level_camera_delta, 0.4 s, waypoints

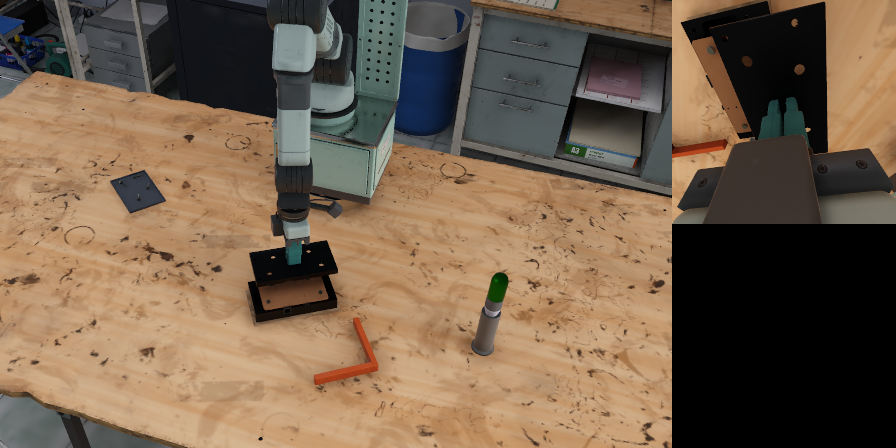R -66 1071 1111, -2 100 -1, -26 0 97, 7. Camera 1161, 2 66 75, 100 -3 0

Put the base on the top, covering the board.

R500511455500500500493
